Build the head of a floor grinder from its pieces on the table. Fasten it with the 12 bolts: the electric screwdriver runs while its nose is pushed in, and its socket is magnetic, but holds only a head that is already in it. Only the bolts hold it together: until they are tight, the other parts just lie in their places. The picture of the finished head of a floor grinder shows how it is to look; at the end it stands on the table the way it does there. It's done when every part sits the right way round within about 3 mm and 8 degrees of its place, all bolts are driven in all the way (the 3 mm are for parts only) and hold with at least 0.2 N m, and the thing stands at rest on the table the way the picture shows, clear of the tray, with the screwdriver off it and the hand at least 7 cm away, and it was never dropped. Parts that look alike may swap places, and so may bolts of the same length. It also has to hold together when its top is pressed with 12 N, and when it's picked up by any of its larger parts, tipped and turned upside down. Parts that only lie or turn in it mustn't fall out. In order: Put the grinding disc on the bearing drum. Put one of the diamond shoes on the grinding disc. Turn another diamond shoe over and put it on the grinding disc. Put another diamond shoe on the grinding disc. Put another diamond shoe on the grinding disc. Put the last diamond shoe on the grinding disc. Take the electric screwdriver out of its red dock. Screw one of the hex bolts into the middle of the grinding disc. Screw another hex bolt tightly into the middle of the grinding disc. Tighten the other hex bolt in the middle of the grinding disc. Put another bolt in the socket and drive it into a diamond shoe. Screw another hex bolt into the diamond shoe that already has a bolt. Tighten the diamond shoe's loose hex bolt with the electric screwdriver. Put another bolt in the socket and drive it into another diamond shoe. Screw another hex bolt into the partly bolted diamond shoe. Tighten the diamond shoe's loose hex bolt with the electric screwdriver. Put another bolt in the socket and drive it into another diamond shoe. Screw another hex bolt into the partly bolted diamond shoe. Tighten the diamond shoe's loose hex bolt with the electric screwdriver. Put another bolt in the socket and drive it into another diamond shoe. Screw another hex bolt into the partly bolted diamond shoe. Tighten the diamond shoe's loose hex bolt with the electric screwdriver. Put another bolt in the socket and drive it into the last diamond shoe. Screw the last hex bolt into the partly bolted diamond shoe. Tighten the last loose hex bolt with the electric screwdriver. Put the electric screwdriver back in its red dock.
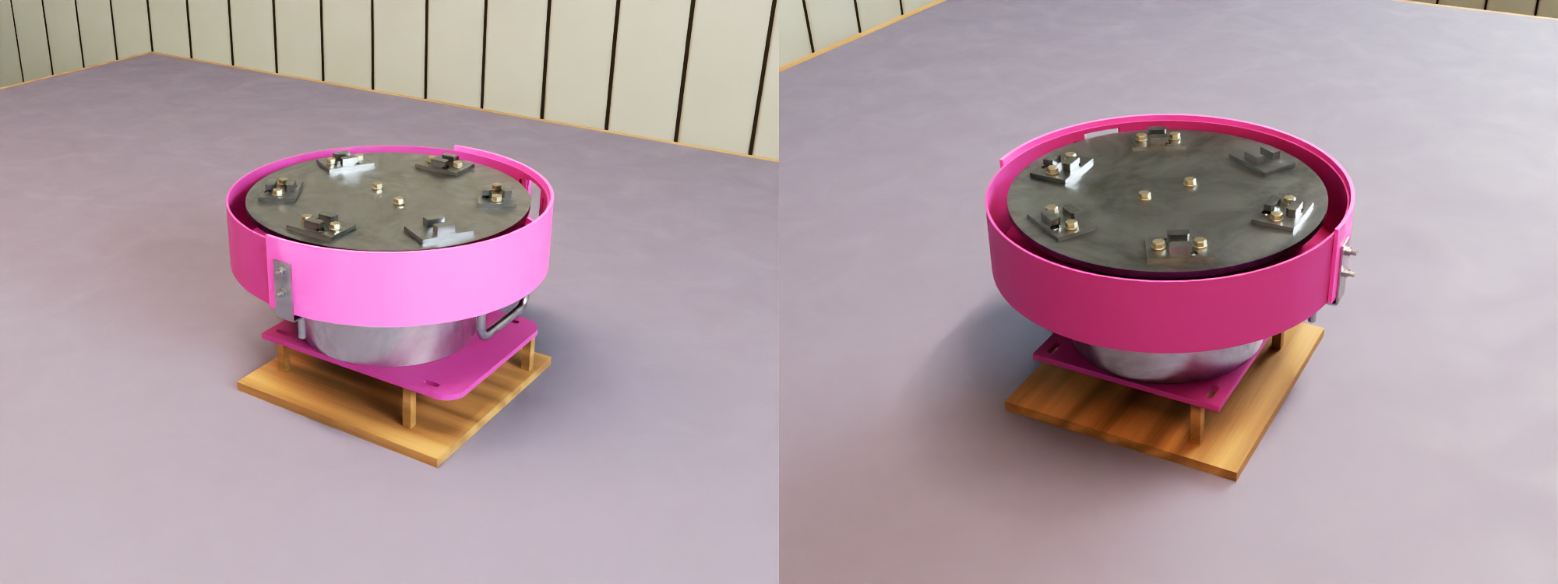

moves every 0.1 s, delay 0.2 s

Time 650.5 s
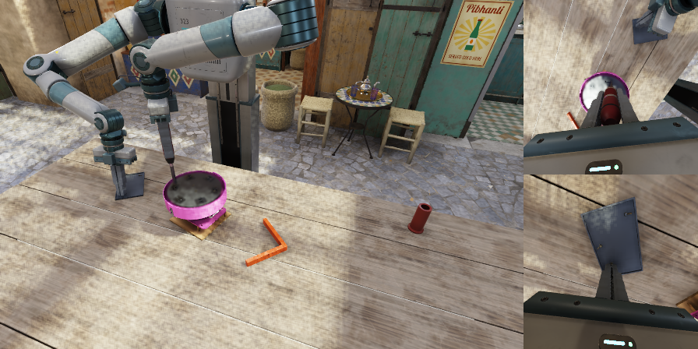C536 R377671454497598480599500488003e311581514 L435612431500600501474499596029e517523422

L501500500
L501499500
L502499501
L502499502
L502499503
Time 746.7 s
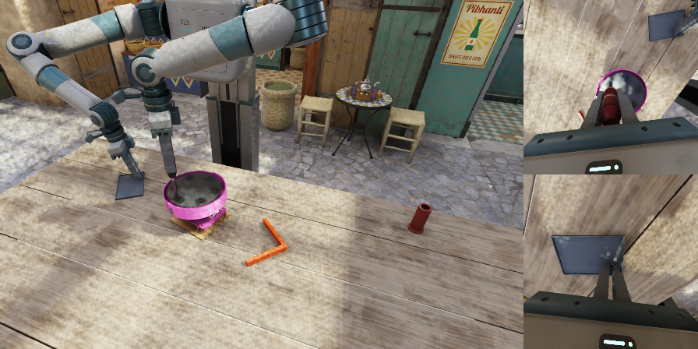C536 R383671481520598502487500599008e305563515 L440614416500600501473499596029e522521423

R501499500
hold
hold
R501499501500500500496
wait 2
R500499501500500500509
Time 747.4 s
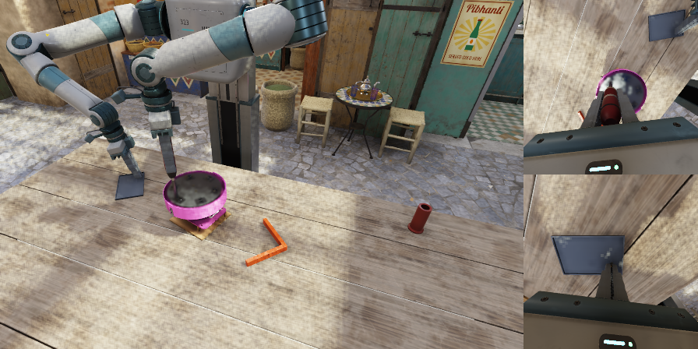C536 R383671481520598503487500599002e305563515 L440614416500600501473499596029e522521423

hold
hold
R501500500500500501509
hold
hold
hold
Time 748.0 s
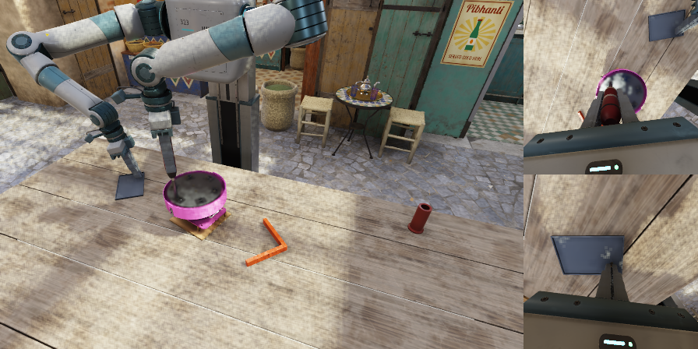C536 R383671481520598503487500599003e305563515 L440614416500600501473499596029e522521423

hold
hold
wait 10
R501496501500499499500
R501493501500498499500
R502487499498495497500
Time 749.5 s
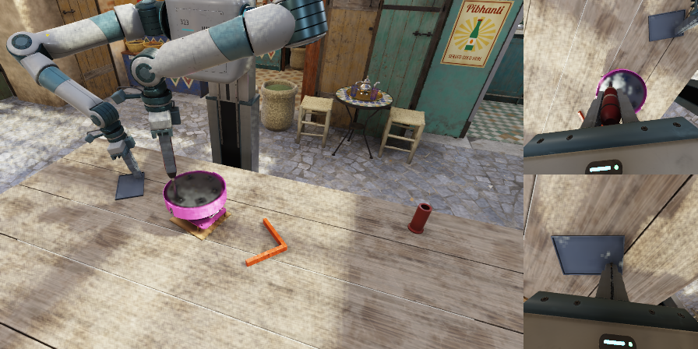C536 R383671481520598503487500599003e305563515 L440614416500600501473499596029e522521423

R503482497496491495500
R505480493492484492500
R508479489488477489500
R511481486484471487500
R513483484481467485500e492492514
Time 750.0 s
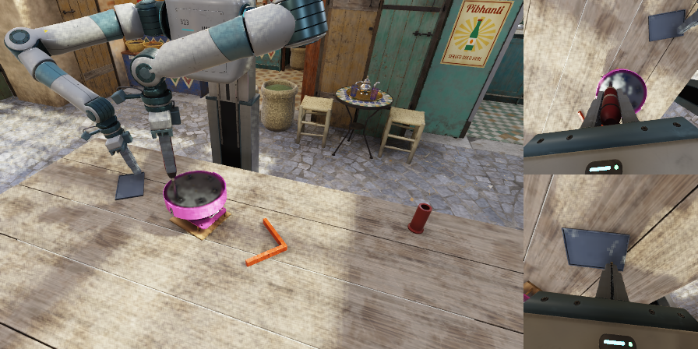C536 R384666480526597500475506597003e303560517 L440614416500600501473499596029e522521423

R514485482478465485500
R514485481475465485500
R513485481473466486500
R513484481472468486500
R512484481471469487500
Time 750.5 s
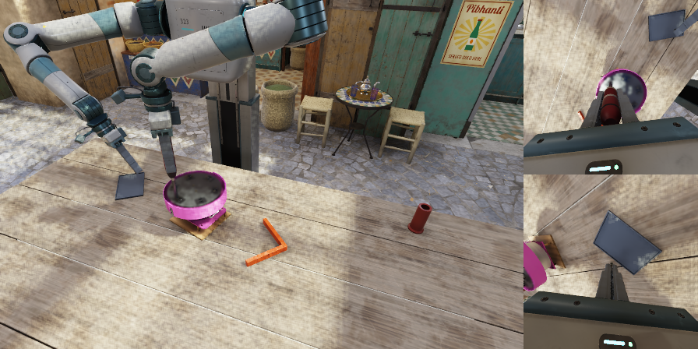C536 R389659473547588491439540569003e300558523 L440614416500600501473499596029e522521423

R513484482469470488500e495529525
R512485481467472489500
R512486482466473489500e500545529
R511488480464475490500
R512490479463476490500
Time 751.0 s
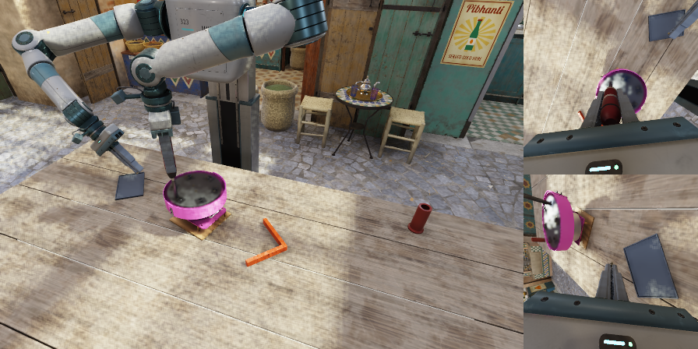C536 R394653465567572482429569515003e297565532 L440614416500600501473499596029e522521423

R512493476461477491500
R511495475460479491500
R511497474458481492500
R510498474457483492500
R510498474457485493500
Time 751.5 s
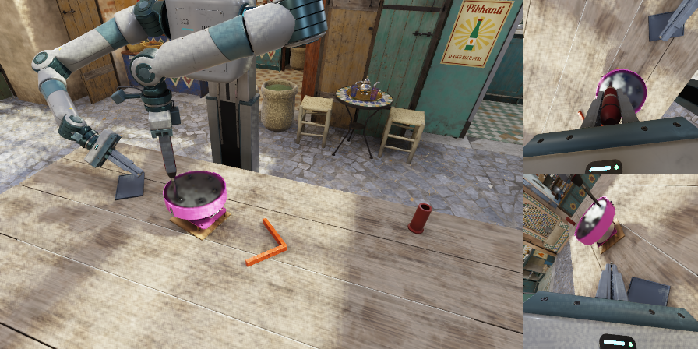C536 R399650454584548474446567450003e302588541 L440614416500600501473499596029e522521423

R510498474456487493500
R511499476457490494500
R512501478460492495500
R513503482465495496500
R515504485472497497500
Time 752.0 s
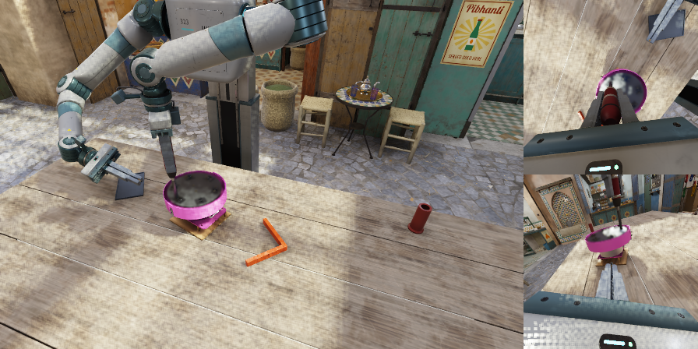C536 R402650443592523469463528411003e316610542 L440614416500600501473499596029e522521423

R515505490480498498500
R513504494487499498500
R509503497492499499500
hold
L501502501
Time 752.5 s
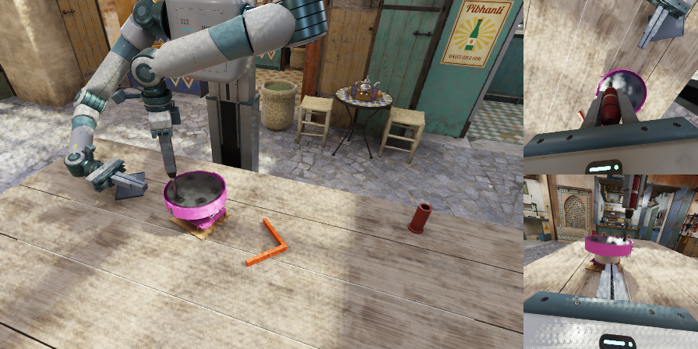C536 R407651439594511467467503406003e325619541 L440614416500600501473499596029e522521423

R501500501
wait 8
L501500501
L501497502
L500493503500498500500
L497489506500496500500
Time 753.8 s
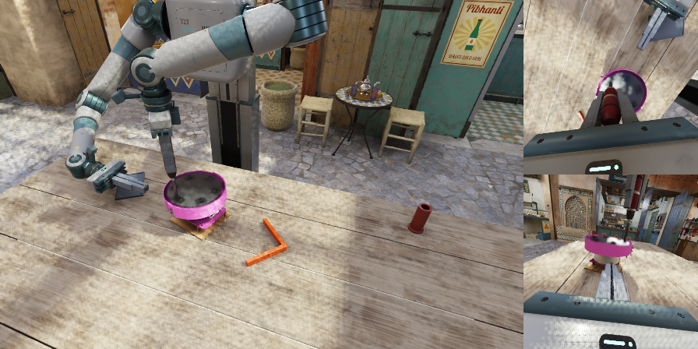C536 R408652439594510467467501406003e327621541 L440614416500600501473499596029e521521423

R501499501 L490485514500490500500
L481483524500483500500
L471487533500474500500e469485501
L464491539500468500500
L460493541500463500500
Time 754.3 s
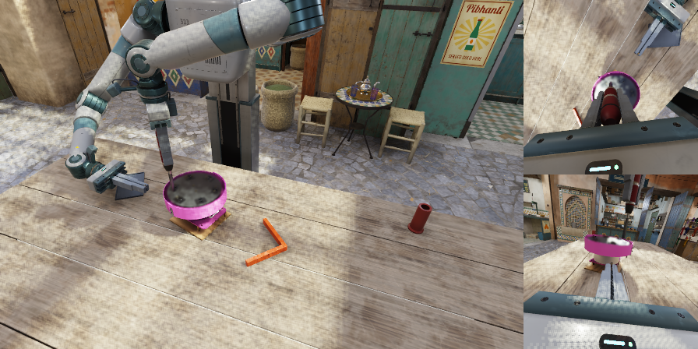C536 R408652439594510467467501406003e327621541 L436610420500600501461499592029e519518423

L459494539500461500500
L460495534500460500500
L463496527500459501500e456489506
L466498520500459501500
L469501514500461501500
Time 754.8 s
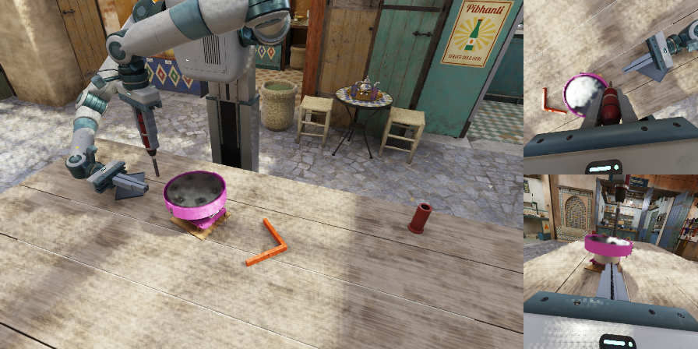C536 R408652439594510467467501406003e327621541 L419607437500600500416500555029e498511425

L474508510500466500500
L480514507500473500500
L488519504500482500500
L495520503500489501500
L499516502
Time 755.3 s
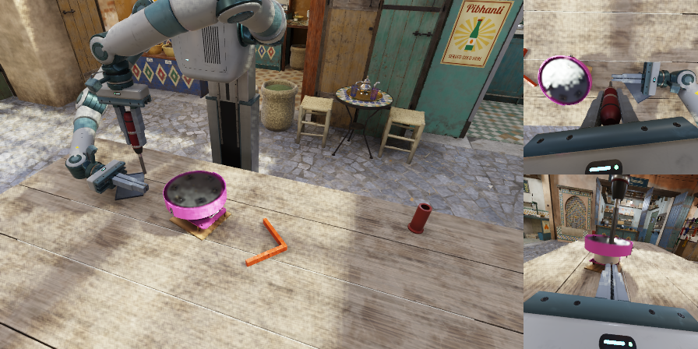C536 R408652439594510467467501406003e327620541 L408612441501600500401500513029e486511428

L501511501
hold
hold
L501499501
hold
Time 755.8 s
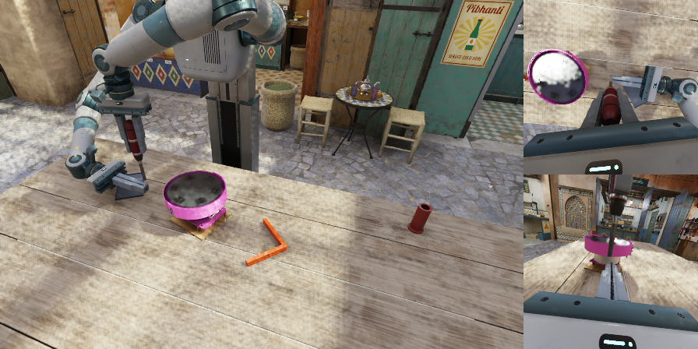C536 R408652439594510467467501406003e327620541 L408617441500600500400500508029e484514427

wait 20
L502499500
L502501497
L502502494
L501503494
L501504496
L501504499
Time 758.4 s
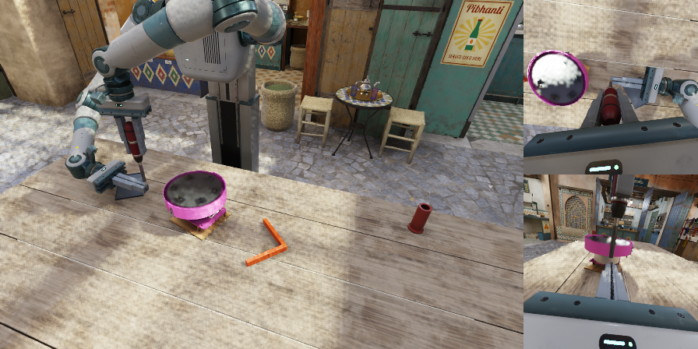C536 R408652439594510467467501406003e327620541 L408618439500600500400500508029e485515427

L501504501
L501503501
L501503501500502500500
L501504501500512500500e498504500
L501504501500524500500
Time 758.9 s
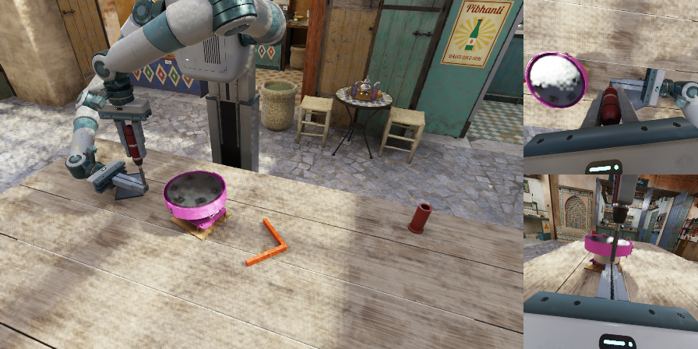C536 R408652439594510467467501406003e327620541 L408620439500600500400500508029e484517426

R501498501500500500509 L502502501499532500500
L502500500499535500500
L503500500499536500500
R501499501 L502499500500536500500
L502499500500537500500
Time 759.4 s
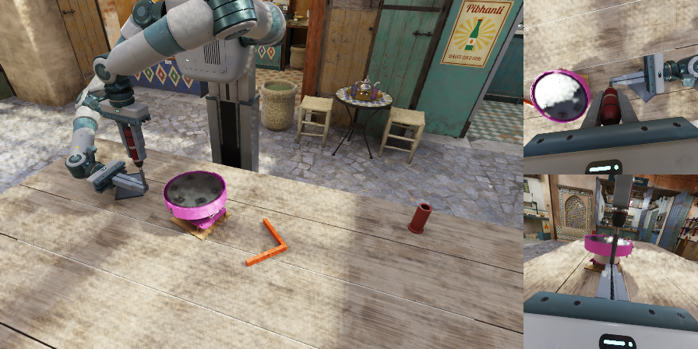C536 R408652439594510467467501406003e326621541 L408621439500600500410500543029e484518426

L502499500500537500500
L502499500500537500500
L501498500500536500500e501506499
L501498500500536500500
L501498500500536500500
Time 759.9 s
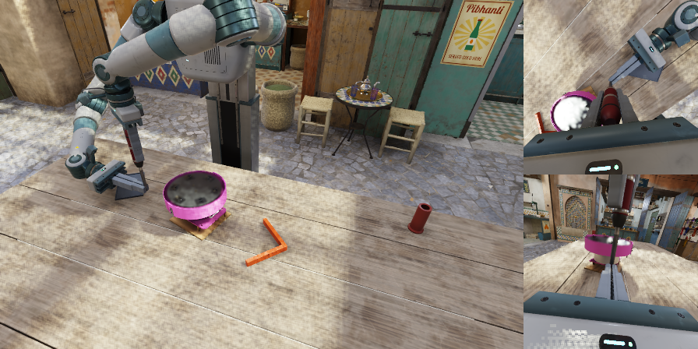C536 R408652439594510467467501406003e326621541 L408621439500600501443499582029e486522425

L501498500500536500500
L501498500500536501500
L501498500500537501500e500505498
L501499501500537501500
L500498501500537500500
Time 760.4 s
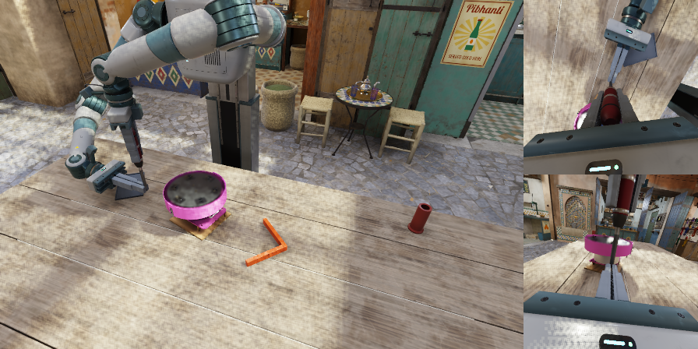C536 R407652439594510467467501406003e326621541 L408621438500600501492499600029e486524424

L500499501500536500500
L500499501500536500500
L500499501500536501500
L501498501500537501500
L501498501500534501500
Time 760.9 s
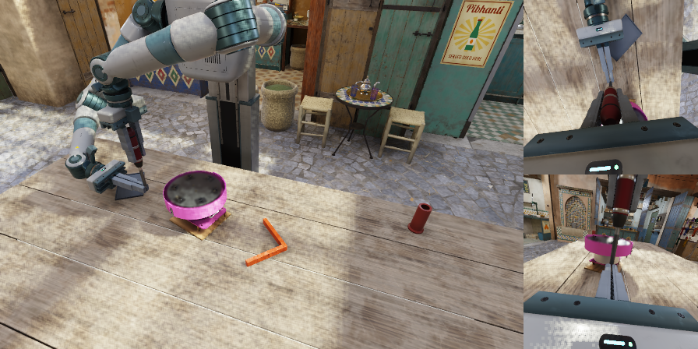C536 R408652439594510467467501406003e327620541 L407621438501600501543498590029e486526424

L501498501500524501500
hold
hold
hold
hold
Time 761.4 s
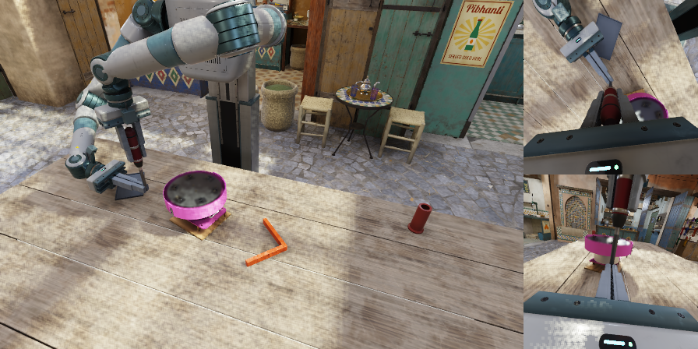C536 R408652439594510467467501406003e327620541 L407621438501600501572499569029e487527423

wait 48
R502499500500500500515
R502499500500500500506 L501498501
R501499501 L501497501
R495499503500500501504 L502494501
R489499505500500501505 L503489500500498500500
R479496508501500504500 L508483499500493500500e506488501
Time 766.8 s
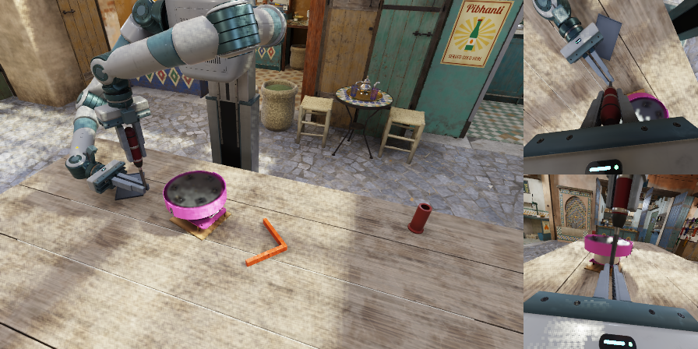C536 R408652439594510467467501406008e327620541 L407621438500600501572499569029e487528423

R471492510502500507500 L514477498500486499500
R464483512504500514500 L522471496500476500500
R461475514506500519500 L528468494500469500500
R462470513508500523500 L535468490500464500500
R466470513508500524500 L539473484500462500500
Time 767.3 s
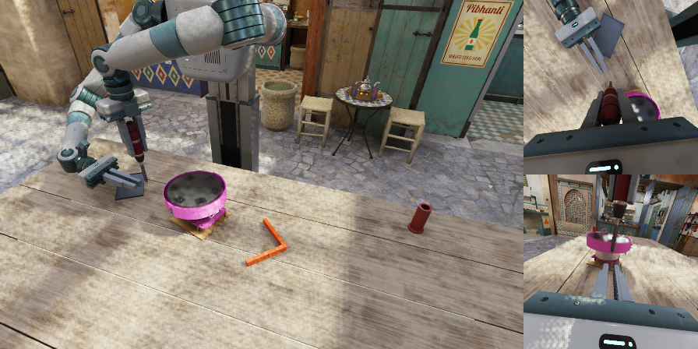C536 R397649442593520468467501406013e315610545 L412614437500600501559499581029e493520424

R473475510507500520500 L543480476500463500500e543485502
R481481507505500515500 L546487468500465500500
R489489504e488477496 L547493462500467500500
L547496460500469500500
R499497501 L544500463500472500500
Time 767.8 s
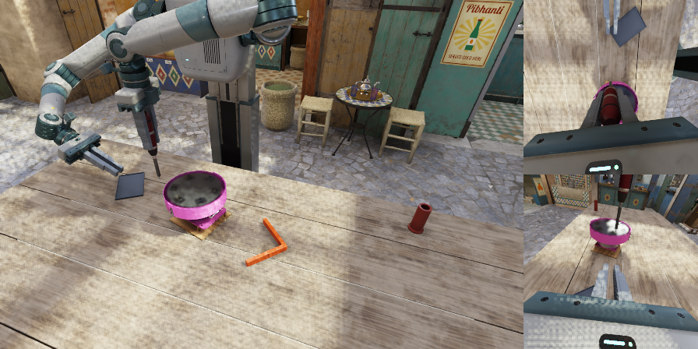C536 R385640446583547471466501406013e303592546 L426605430500600501515499599029e508515424

L538503468500477499500e530503503
L527507477500483499500
L517510486500489500500
L508510494
L504508498
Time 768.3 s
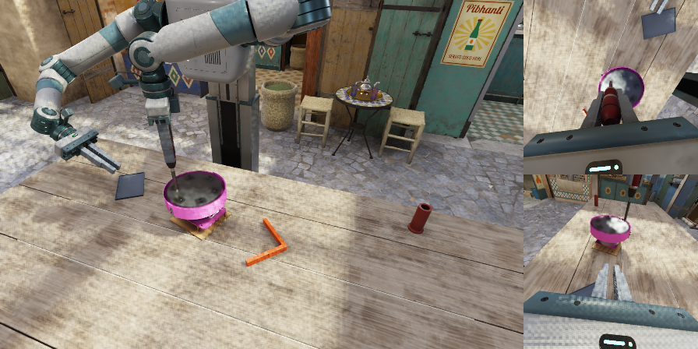C536 R384638447582550471467501406013e301589545 L442606415500600502478498597029e524515425

hold
hold
hold
hold
hold
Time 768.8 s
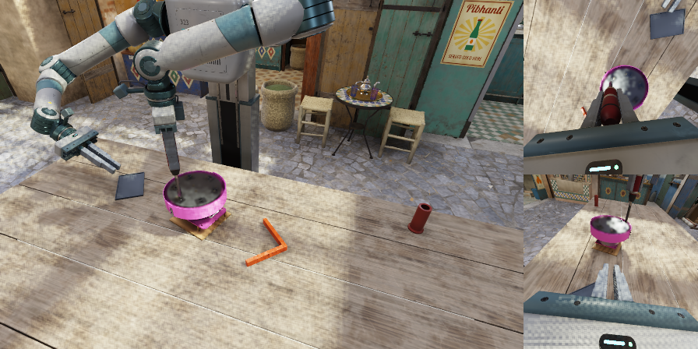C536 R384638447582549471467501406013e301589545 L444609413500600502473498596029e525517425

hold
hold
hold
hold
hold
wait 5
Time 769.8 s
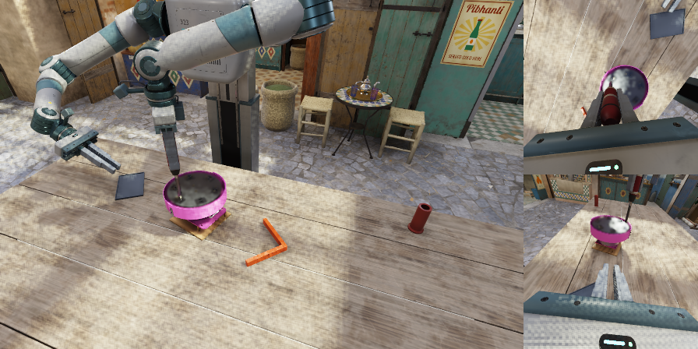C536 R384638447582549471467501406013e302589545 L444609413500600502473498596029e525517424

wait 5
L501499501
L501501501
L502502501
L502503501
L501502501
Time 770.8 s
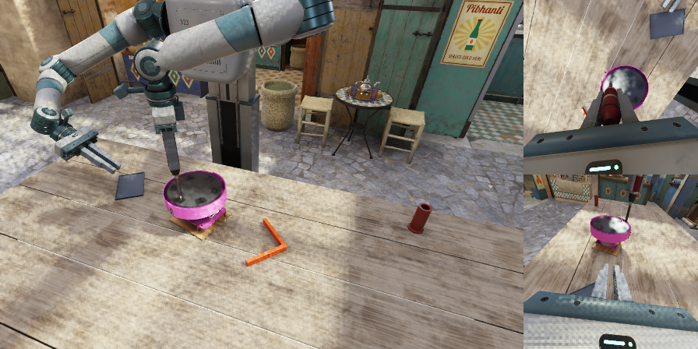C536 R384638447582549471467501406013e302589545 L444610413500600502473498596029e525517424

L501502501
L501502501
hold
L501501501
hold
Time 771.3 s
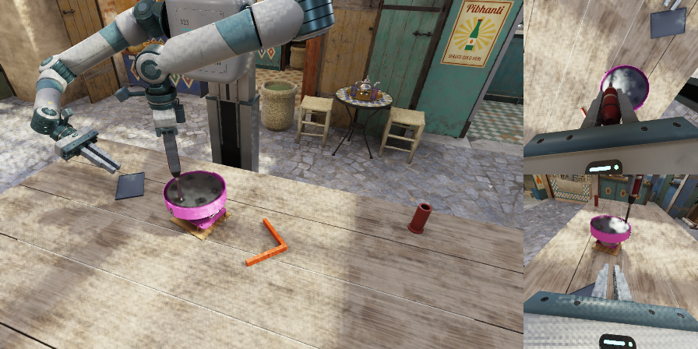C536 R384638447582549471467501406013e302589545 L444611413500600502473498596029e525518424

L501500501
hold
hold
hold
hold
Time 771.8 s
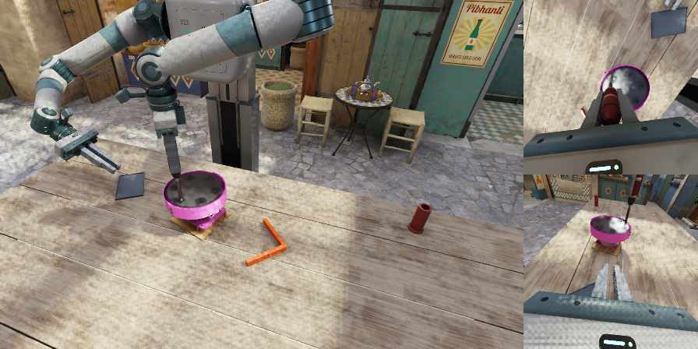C536 R384638447582549471467501406013e301589545 L444612413500600502473498596029e525519424

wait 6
L501499501
L500500501
L500501501
L500502500
hold
hold
L501500500
L502499501
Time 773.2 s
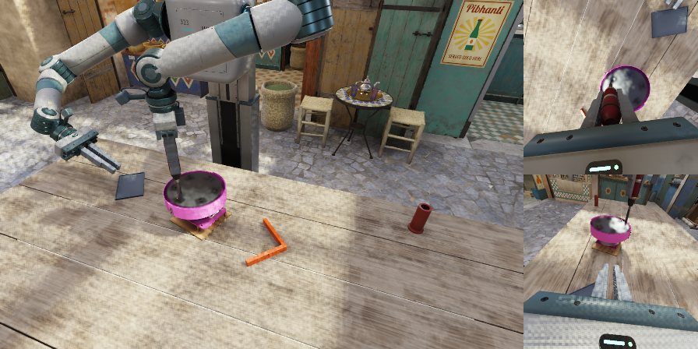C536 R384638447582549471467501406013e302589545 L444613413500600502473498596029e524519424

hold
L501499502
L500499502
L499499501
hold
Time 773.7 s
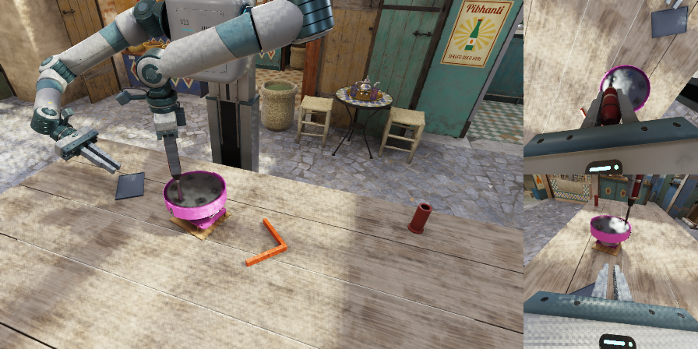C536 R384638447582549471467501406013e302589545 L444613413500600502473498596029e525519424

L500499500
hold
L501500501
hold
L501501501
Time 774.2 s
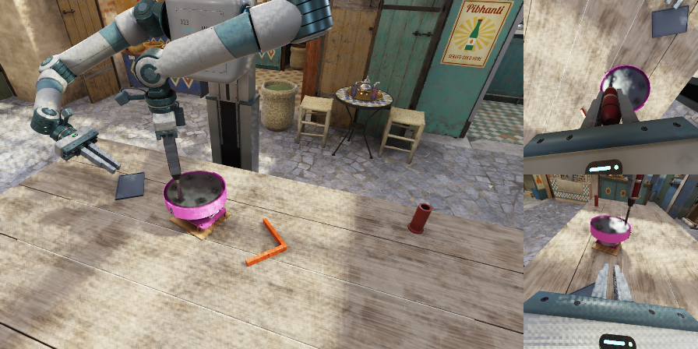C536 R384638447582549471467501406013e302589545 L444613413500600502473498596029e524519424

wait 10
L501500501
L501499501
hold
L501498501
hold
L501499501
hold
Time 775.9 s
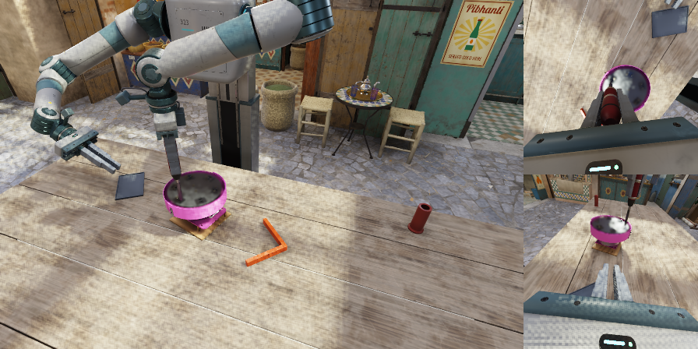C536 R384638447582549471467501406013e302589545 L444613413500600502473498596029e525519424

L501500501
hold
L501501501
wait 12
L501502500
hold
L501503500
hold
L501503501
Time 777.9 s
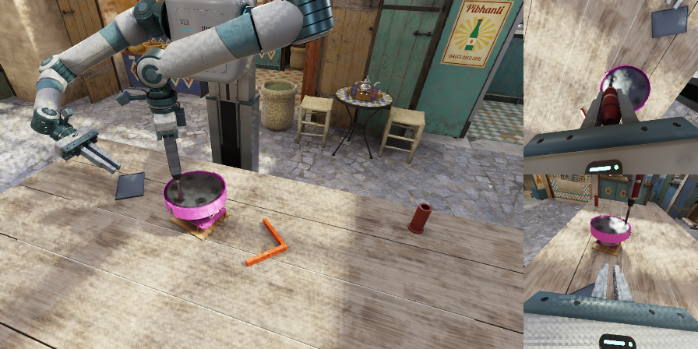C536 R384638447582549471467501406013e302589545 L444613413500600502473498596029e525520424

L501503501
hold
L501503500
hold
L501503500
hold
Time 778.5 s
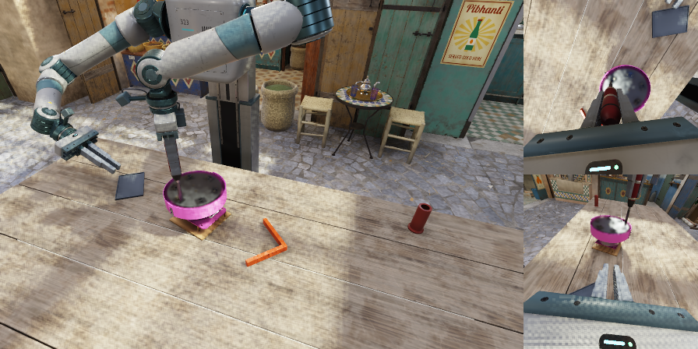C536 R384638447582549471467501406013e302589545 L444614413500600502473498596029e525520424

L501503501499500500500
hold
hold
hold
L501503500
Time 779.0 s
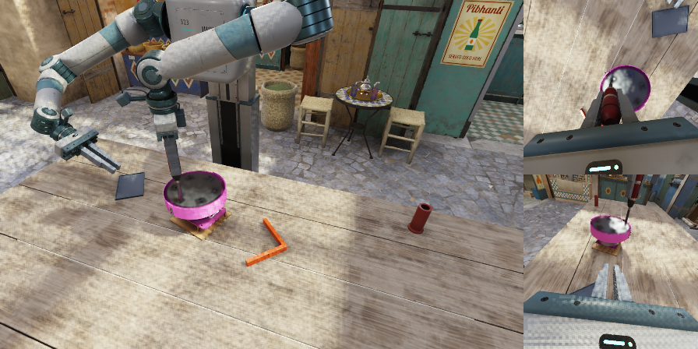C536 R384638447582549471467501406013e302589545 L444614413500600501473499596029e524520424

hold
hold
hold
hold
hold
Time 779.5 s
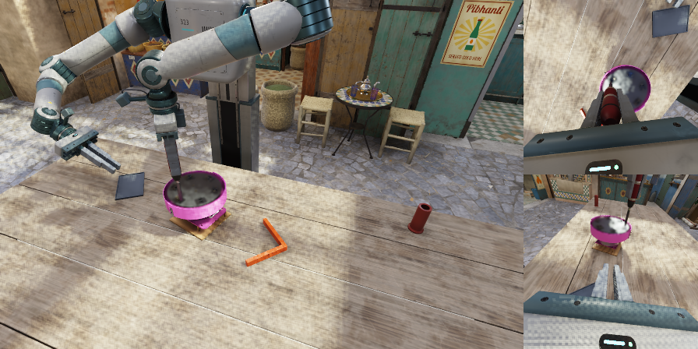C536 R384638447582549471467501406013e302589545 L444614413500600501473499596029e524520424

hold
hold
hold
hold
hold
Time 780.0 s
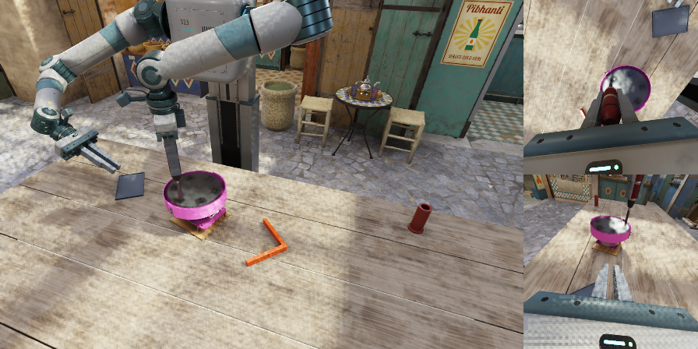C536 R384638447582549471467501406013e302589545 L444614413500600502473499596029e524520424

hold
hold
hold
hold
L502503501
